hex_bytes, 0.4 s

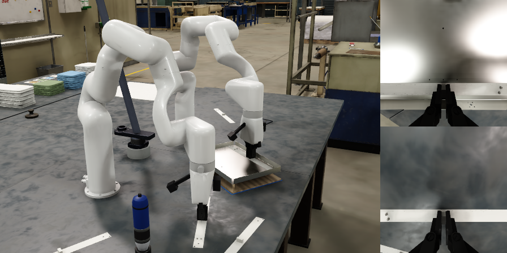R 29 644 1077, 0 100 0, 12 0 99, 7. L 235 607 1467, -1 100 0, -47 0 88, 7. Camera 1432, 0 32 95, 100 1 0

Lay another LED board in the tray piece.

800800800800800800FF48017FC804800800800BD3
